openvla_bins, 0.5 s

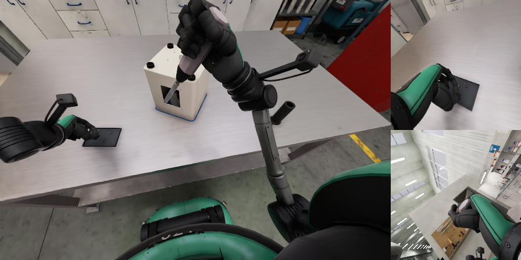R -24 -149 164, -74 13 -66, -26 -96 10, 0, tips 36 65 102, 20 36 71, 5 35 71, -9 30 69, -21 28 67. L -338 11 450, 26 33 91, 72 56 -41, 0, tips 18 -41 106, 19 -54 107, 7 -45 63, -10 -43 56, -22 -42 51. Base. Camera 442, 5 -53 -85

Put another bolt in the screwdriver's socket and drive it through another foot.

128 128 128 128 128 128 0 128 128 128 128 128 128 128 128 128 128 128 128 128 128 128 146 130 117 135 173 147 0 128 128 128 128 128 128 128 128 128 128 128 128 128 128 128 128 128 128
